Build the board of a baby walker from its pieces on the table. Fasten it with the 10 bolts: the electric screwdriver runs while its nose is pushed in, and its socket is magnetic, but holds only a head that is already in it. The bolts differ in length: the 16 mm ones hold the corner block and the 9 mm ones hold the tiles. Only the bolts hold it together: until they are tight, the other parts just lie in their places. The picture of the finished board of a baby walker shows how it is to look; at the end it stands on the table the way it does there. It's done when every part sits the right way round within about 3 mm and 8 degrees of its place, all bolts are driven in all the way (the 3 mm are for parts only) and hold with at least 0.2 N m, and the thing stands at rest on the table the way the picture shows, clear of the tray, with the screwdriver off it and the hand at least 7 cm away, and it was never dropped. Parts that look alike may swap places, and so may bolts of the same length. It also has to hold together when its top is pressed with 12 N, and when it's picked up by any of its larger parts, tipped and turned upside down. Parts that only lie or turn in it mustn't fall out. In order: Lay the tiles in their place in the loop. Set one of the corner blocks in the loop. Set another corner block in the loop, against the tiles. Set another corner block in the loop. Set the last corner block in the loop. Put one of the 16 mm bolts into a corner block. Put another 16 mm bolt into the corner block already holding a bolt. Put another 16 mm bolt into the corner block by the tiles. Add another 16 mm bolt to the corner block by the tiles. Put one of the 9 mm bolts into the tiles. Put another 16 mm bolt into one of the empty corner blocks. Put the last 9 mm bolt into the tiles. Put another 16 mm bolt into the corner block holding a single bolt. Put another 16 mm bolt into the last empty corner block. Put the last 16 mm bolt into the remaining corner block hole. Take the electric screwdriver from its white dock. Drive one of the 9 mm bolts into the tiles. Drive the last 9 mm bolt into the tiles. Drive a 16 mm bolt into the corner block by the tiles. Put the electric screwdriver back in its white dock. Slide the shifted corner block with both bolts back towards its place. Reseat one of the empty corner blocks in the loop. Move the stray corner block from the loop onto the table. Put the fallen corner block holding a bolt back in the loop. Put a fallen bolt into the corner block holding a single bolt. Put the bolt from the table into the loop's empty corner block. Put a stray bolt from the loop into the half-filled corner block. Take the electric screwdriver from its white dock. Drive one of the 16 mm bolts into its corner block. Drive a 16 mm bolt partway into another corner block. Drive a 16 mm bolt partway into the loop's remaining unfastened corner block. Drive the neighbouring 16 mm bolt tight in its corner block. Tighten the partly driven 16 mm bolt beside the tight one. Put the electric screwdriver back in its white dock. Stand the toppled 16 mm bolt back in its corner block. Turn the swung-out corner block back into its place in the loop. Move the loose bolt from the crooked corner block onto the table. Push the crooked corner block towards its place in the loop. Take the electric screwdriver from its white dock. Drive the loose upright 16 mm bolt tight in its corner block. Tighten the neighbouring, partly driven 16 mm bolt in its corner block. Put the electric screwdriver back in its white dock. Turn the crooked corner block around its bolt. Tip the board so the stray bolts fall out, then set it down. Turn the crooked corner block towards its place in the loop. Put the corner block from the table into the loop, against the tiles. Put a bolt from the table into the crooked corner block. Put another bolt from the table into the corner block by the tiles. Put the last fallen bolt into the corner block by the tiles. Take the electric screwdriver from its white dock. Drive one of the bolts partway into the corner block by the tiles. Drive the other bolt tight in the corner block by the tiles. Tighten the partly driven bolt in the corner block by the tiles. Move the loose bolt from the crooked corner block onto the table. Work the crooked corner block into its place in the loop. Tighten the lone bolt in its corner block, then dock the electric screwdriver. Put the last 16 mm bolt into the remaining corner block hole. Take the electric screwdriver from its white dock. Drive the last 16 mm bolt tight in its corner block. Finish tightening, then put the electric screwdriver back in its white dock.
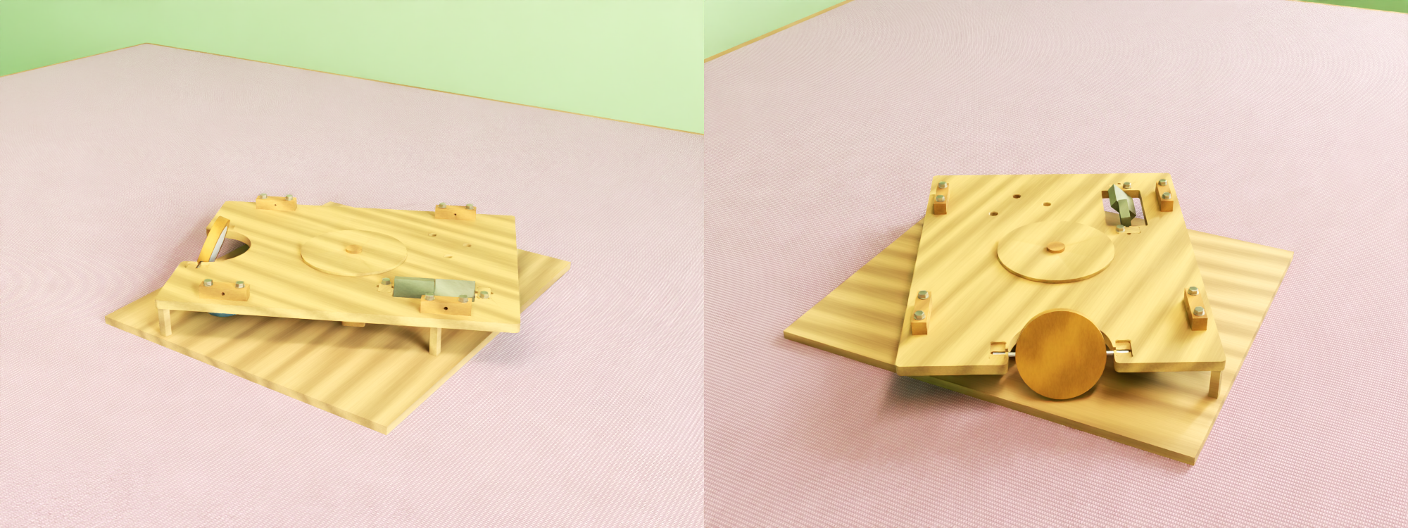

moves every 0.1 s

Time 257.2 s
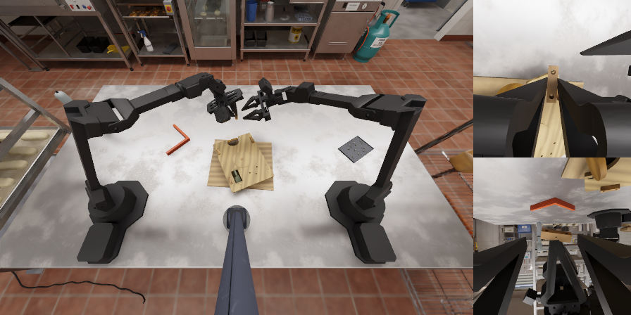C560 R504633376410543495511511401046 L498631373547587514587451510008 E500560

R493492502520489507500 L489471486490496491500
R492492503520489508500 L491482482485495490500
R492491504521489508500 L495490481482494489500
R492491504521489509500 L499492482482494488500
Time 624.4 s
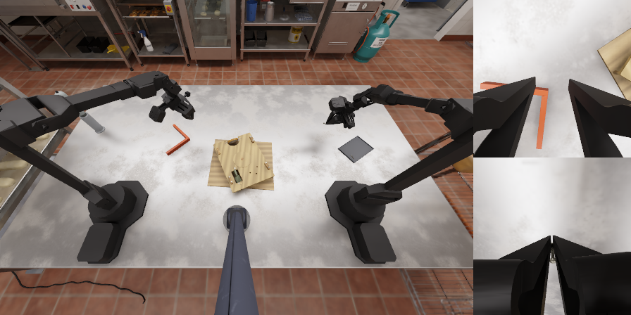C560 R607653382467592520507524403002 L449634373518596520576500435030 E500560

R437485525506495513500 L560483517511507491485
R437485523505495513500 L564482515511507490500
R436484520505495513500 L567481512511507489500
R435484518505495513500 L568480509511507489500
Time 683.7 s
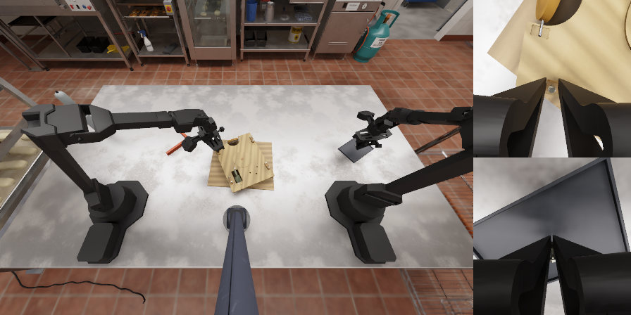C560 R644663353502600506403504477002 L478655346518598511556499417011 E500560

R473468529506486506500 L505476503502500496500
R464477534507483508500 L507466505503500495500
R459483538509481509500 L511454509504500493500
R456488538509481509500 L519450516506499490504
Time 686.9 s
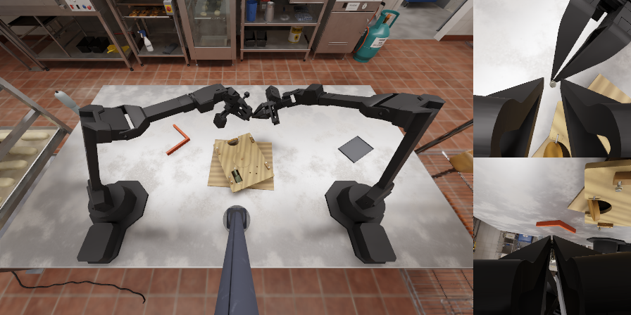C560 R515638377416553504513527404002 L514631376553577536559497419015 E500560

hold
hold
hold
hold
hold
hold
hold
hold
hold
R497491504
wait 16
L503489503
L504491503
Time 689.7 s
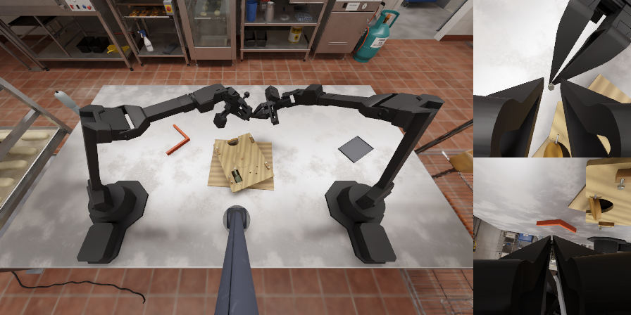C560 R514638377415553504512527404002 L514631376553577536559497419015 E500560

L504492504
L504492504
hold
L504490504
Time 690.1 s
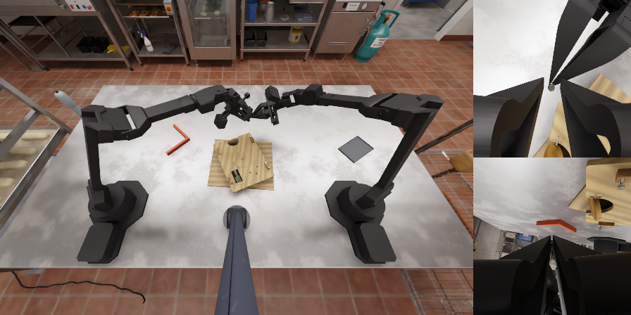C560 R514638377415553504512527404002 L514632376553577536559497419015 E500560

L504490504
L504490504
hold
L503488504502500497485
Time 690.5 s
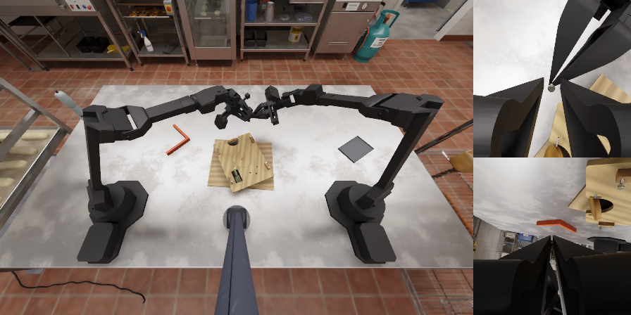C560 R514638377415553504512527404002 L515633376553577536559497419014 E500560

hold
hold
hold
hold
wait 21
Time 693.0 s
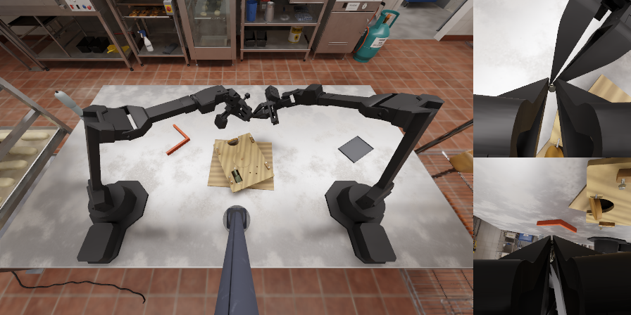C560 R514638378415553504512527404002 L515633376553577536559497419006 E500560

R497491503502500502514
R498489502502500502509 L502485502
R499487502 L501483501
L501482501
R499486501
R504483500
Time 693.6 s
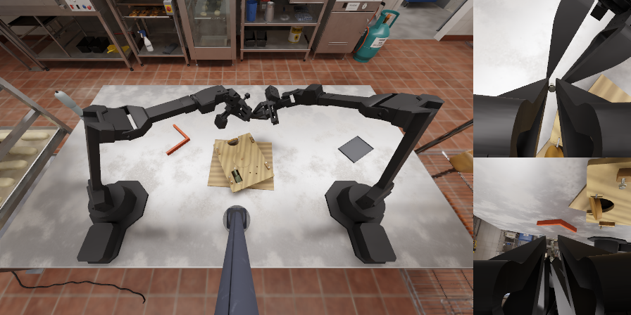C560 R514638378415553504512527404011 L514633376553577536559497419006 E500560

R511479499503499502500 L501481501
R518476497506497500500 L498476498
R523474496510494499500 L494471494
R521477493514490496500 L487470485500501500500
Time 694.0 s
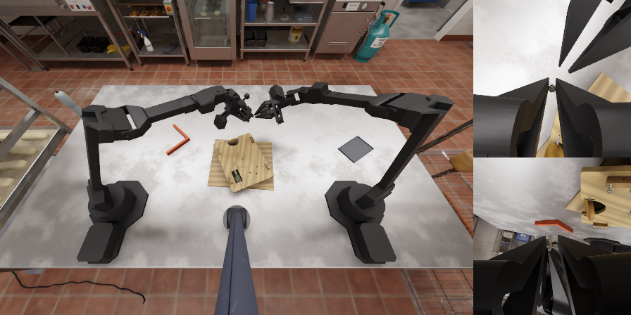C560 R519636377416555503517530406011 L513633376553577535559497419006 E500560

R516481490517487495500 L479471476498501502500
R511485488518485494500 L472480465496502506500
R508488487518484493500 L466490457494502509500
R507489488518483493500 L462498452493502511500
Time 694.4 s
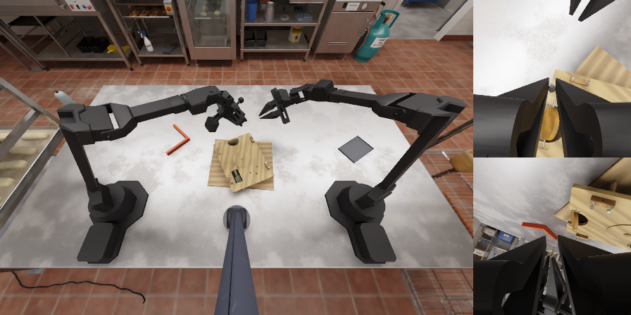C560 R523636374421561500534543417011 L504633365545585529558497419006 E500560

R507490488518483493500 L459501451492502513500
R508489489518483494500 L458503452492502513500
R508488490518483494519 L457504454493502513500
R509488491518483493500 L458506458493502512500
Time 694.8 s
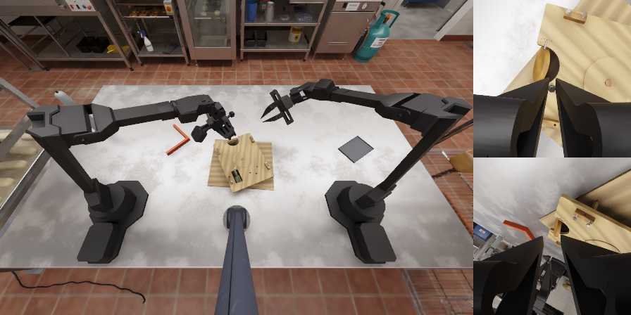C560 R526637371427569496553552433020 L491639350530594518557498418006 E500560

R510489491517483493500 L461508463494502511500
R510489492517483493500 L469509472496502508500
R511489493517483493500 L479510481498501504500
R511489495517483493500 L489511489499500502500
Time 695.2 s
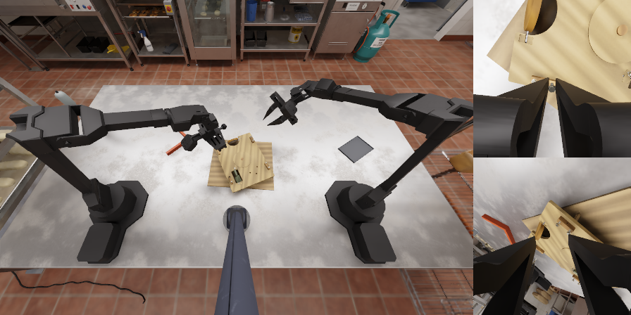C560 R530638368435576495569556454030 L481647341519598511555499417006 E500560

R512489495517483493500 L496513495500500501500
R512489495517483493500 L500508498
R513489496517482493500
R513489495516482492500 L502502499
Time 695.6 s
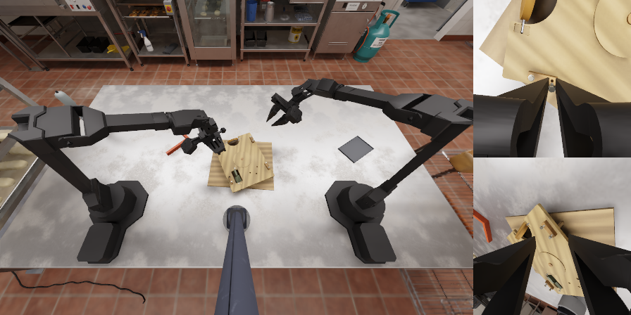C560 R534638367444582496581554477030 L480650340518598511555499417006 E500560

R514490496516482492500
R514489497515483492500
R514488498515482492500
R515488498515482491500
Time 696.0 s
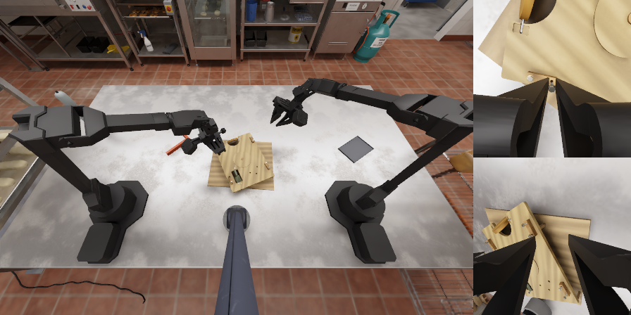C560 R539639366453588498588547501030 L480650340518598511555499417006 E500560

R515487499515482491500
R515487500515482491500
R516487501515482491500 L502497500
R516487503514482491500
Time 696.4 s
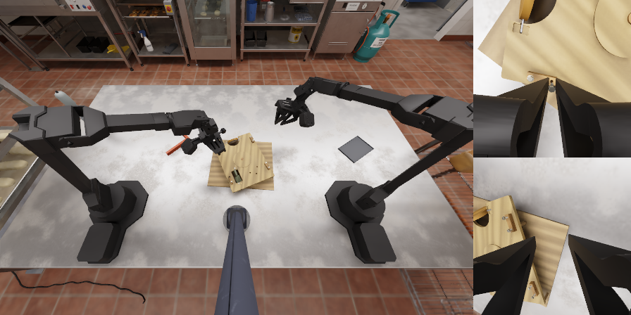C560 R544638367464593503590535525030 L480650340518598511555499417006 E500560

R517486503514482491500
R517485504514482490500
R517484504514482490500
R517484504513482490500
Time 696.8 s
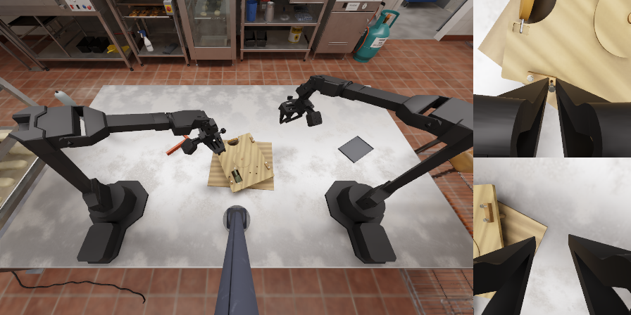C560 R549637368474596508586519547030 L480650340518598511555499417006 E500560

R517483505513483490500
R517483505512484490500
R516484504511486491500
R513486503509488493500
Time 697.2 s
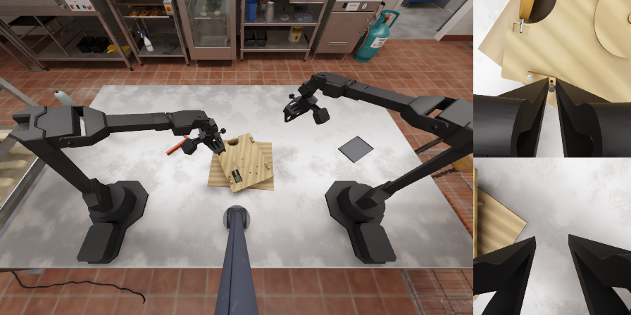C560 R555635369484598515578503563030 L480650340518598511555499417006 E500560

R509487502507492495500
R506488501505495497500
R503488500
hold
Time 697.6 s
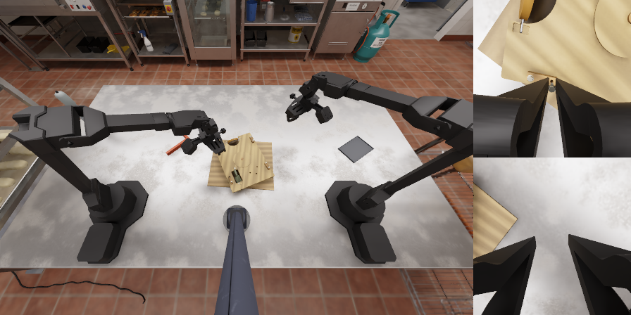C560 R557635370487598517574498567030 L480650340518598511555499417006 E500560

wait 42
L502497501
L501498501
L501500502
hold
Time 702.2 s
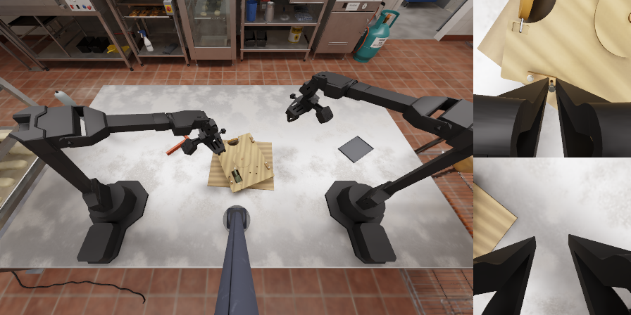C560 R557635370488598517574498567030 L480651340518598511555499417006 E500560

L501501502
L501501501
hold
L500500502
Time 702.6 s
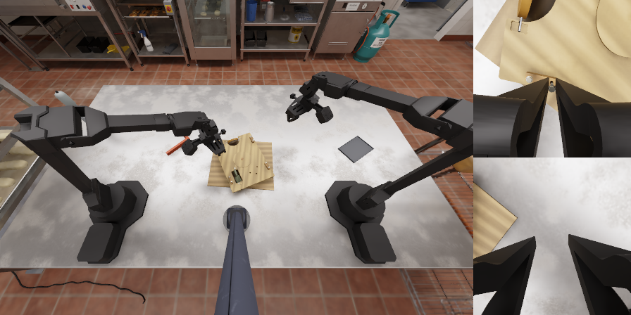C560 R557635370488598517574498567030 L480652340518598511555499417006 E500560

L501500502
L501500502
L501500502
hold
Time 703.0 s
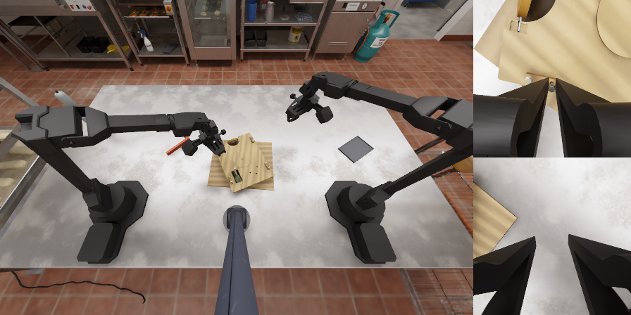C560 R557635370488598517574498567030 L480652340518598511555499417006 E500560

hold
hold
hold
hold
hold
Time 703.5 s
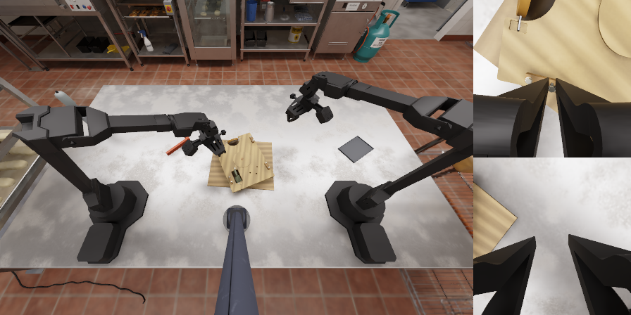C560 R557635370488598517574498567030 L480653340518598511555499417006 E500560

hold
hold
hold
hold
L500499502
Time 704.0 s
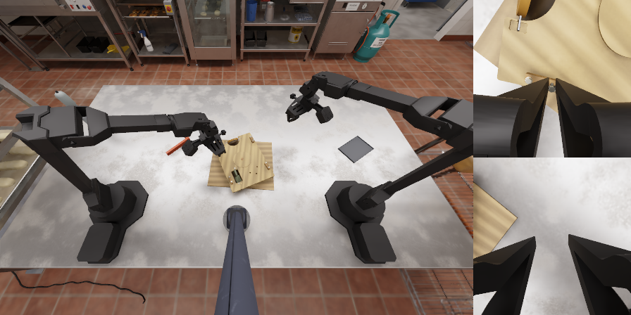C560 R557635370488598517574498567030 L480653340518598511555499417006 E500560

hold
L501500502
L501501502
L501501502
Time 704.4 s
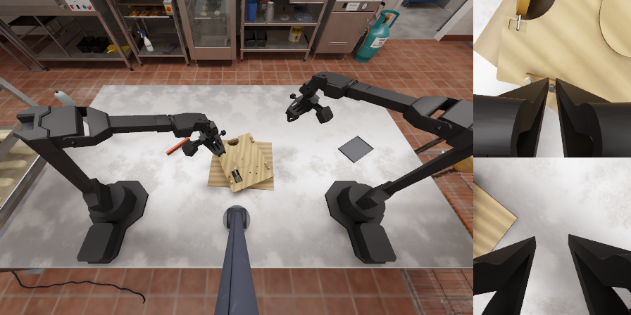C560 R557635370488598517574498567030 L480654340518598511555499417006 E500560

L500501502
hold
hold
hold
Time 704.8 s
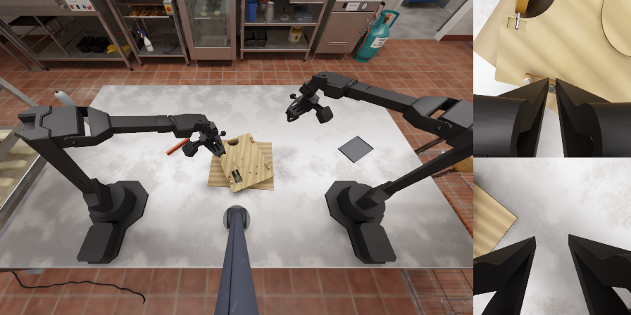C560 R557635370488598517574498567030 L480654340518598511555499417006 E500560

hold
hold
hold
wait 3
L501495502501500499514
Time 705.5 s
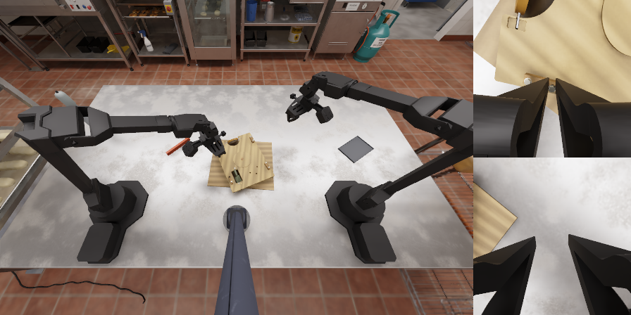C560 R557635370488598517574498567030 L480654340518598511555499417006 E500560

L502492502501500498505
L503491502
hold
L503486502501500497500
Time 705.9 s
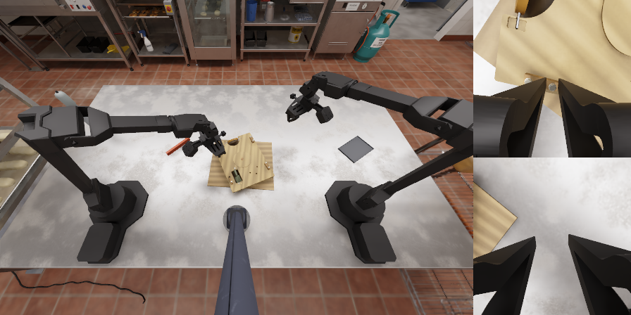C560 R557635370488598517574498567030 L480654340518598511555499417011 E500560

L503478502502500496500
L501468504
L498456508502499496500
L490452516502497496519
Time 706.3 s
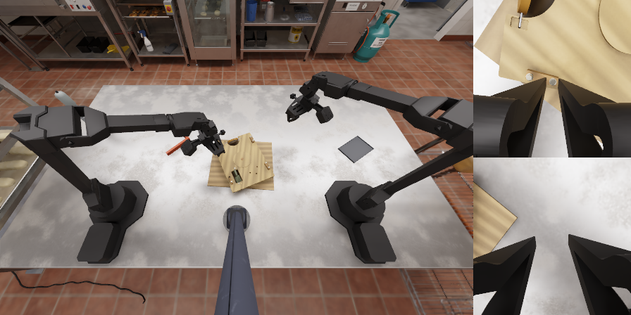C560 R557635370488598517574498567030 L479651340518598511555499417011 E500560

L478456527502494497500
L467462537502491497500
L460467543502489497500
L456469544502488497500
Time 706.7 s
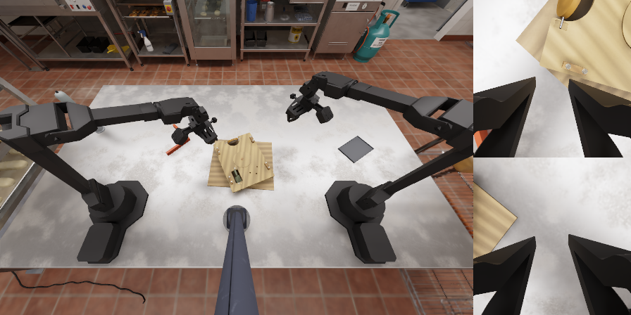C560 R557635370488598517574498567030 L470643349517598512561499421030 E500560

L454472541502489498500
L452474537502489498500
L450476534502489498500
L451477529502489498500
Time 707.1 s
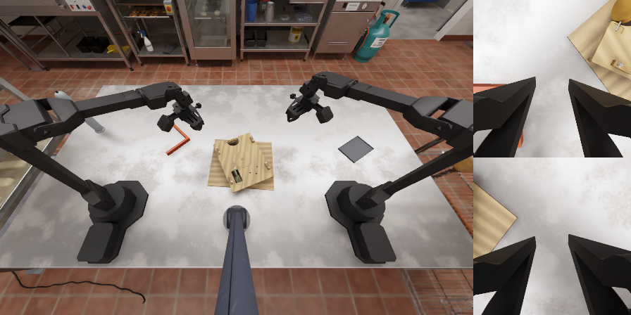C560 R557635370488598517574498567030 L455638362515598515571500429030 E500560

L454478524502490498500
L462481517501493498500
L473483511501495498500
L483486506
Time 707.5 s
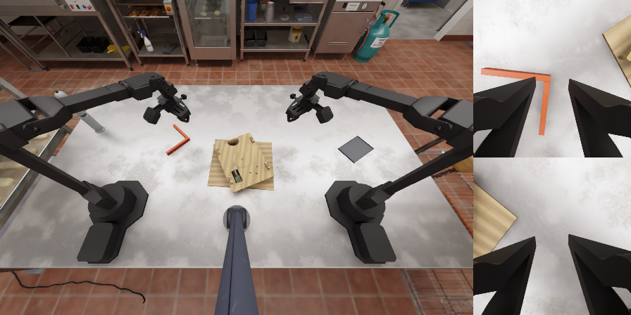C560 R557635370488598517574498567030 L442634369514598516577500436030 E500560

L491487502502498498500
hold
hold
hold
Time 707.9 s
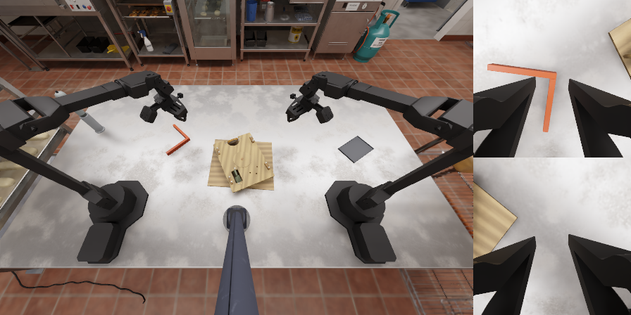C560 R557635370488598517574498567030 L439634369513598516578499437030 E500560

L500490500
hold
hold
hold
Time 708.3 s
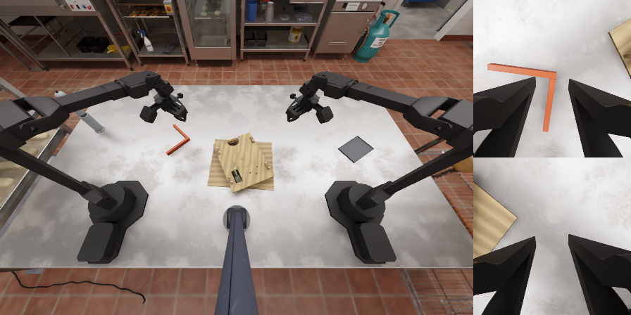C560 R557635370488598517574498567030 L439634369513598516578499437030 E500560

hold
hold
hold
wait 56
L497489501502498498500
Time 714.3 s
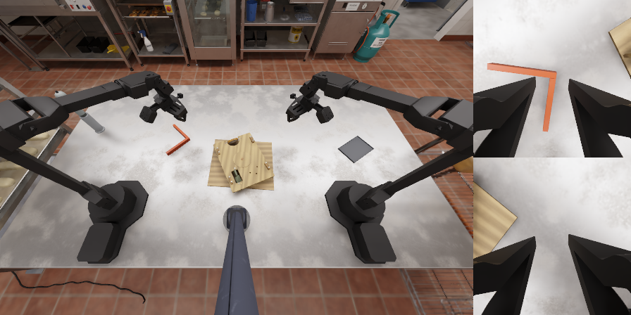C560 R557635370488598517574498567030 L439634369513598516578499437030 E500560

L493488502501496497500
L484486502499491497500
L476485502497487496500
L469484501495483495500
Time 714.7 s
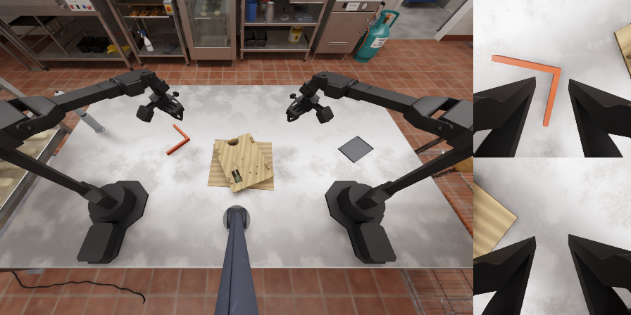C560 R557635370488598517574498567030 L435633370514598513583496445030 E500560

L465485500493480494500
L463484498493479494500
L462484496492478494500
L463484494493478493500
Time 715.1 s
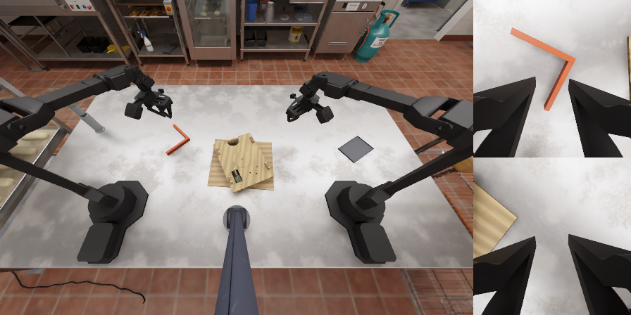C560 R557635370488598517574498567030 L423631369516598507593487467030 E500560

L465484492493478493500
L467484491493479493500
L468483490493479493500
L469483489493479492500
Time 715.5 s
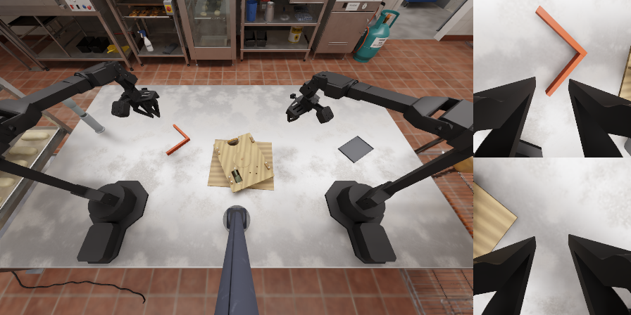C560 R557635370488598517574498567030 L412628367522598502597479492030 E500560

L470483489493478492500
L471482488493479491500
L472482487493479491500
L473481486493479491500
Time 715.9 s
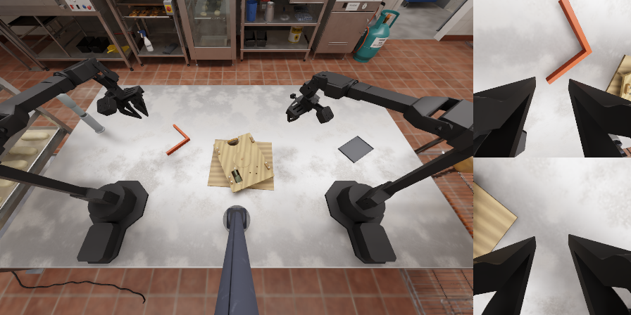C560 R557635370488598517574498567030 L402625364530595498594471517030 E500560

L475482486493479491526
L477482486493479491500
L478483487494479490500
L479484488494479490500
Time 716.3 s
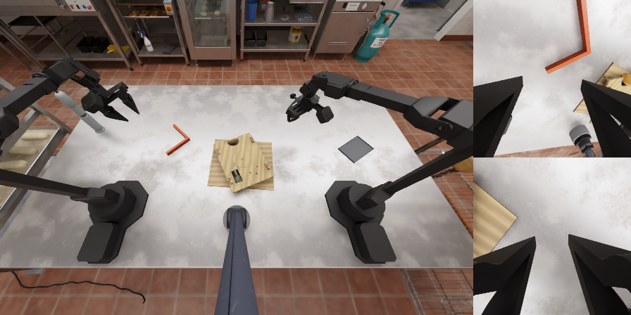C560 R557635370488598517574498567030 L394621360540592498584465542056 E500560

L479484490495480489500
L481485491495480489500
L482485492495480489500
L483487494494480488500
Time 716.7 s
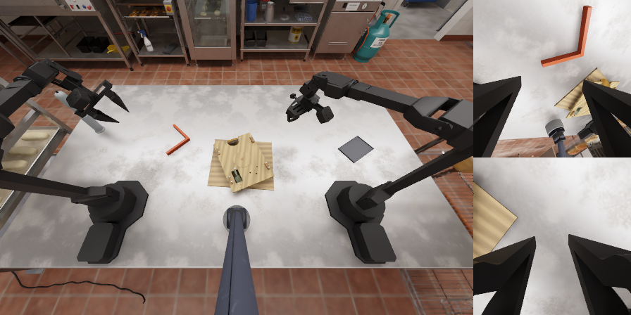C560 R557635370488598517574498567030 L387618357550587501567461563056 E500560

L483490496493480488500
L483491498494480487500
L482492499494480487500
L481493501495480487500
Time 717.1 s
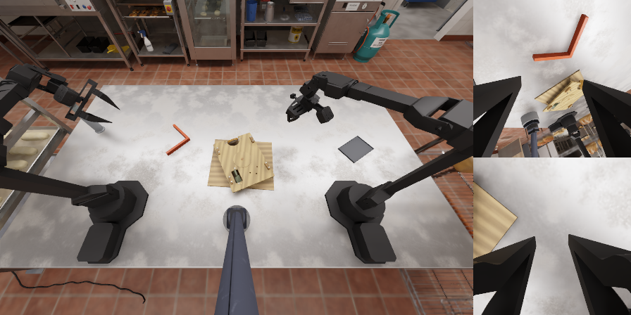C560 R557635370488598517574498567030 L381616357560580507546458579056 E500560

L480492503495480486500
L479492505496480486500
L478493506496480486500
L477495507497480486500
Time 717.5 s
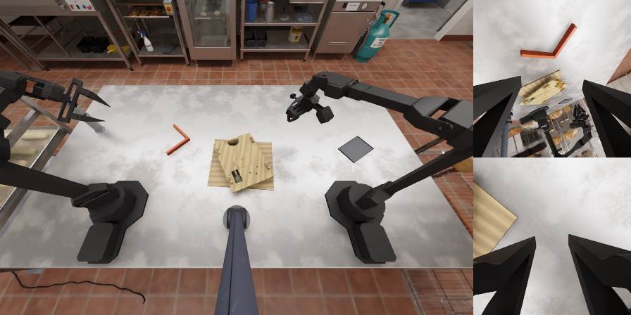C560 R557635370488598517574498567030 L374615358568571518521458588056 E500560

L476496508497480486500
L473496509498480486500
L470496511499480486500
L468497511499480486500
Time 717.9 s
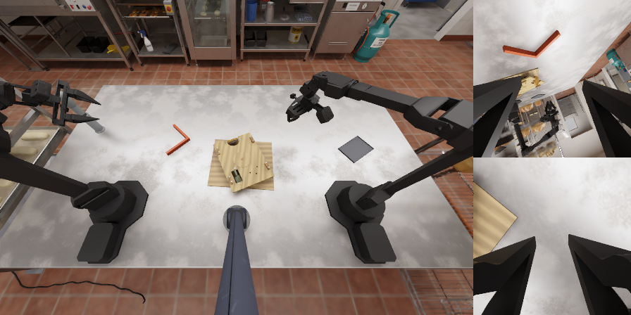C560 R557635370488598517574498567030 L365614361573561531494460592056 E500560

L466498512500480486500
L464500513500480487500
L462501513500479487500
L460503513500479487500
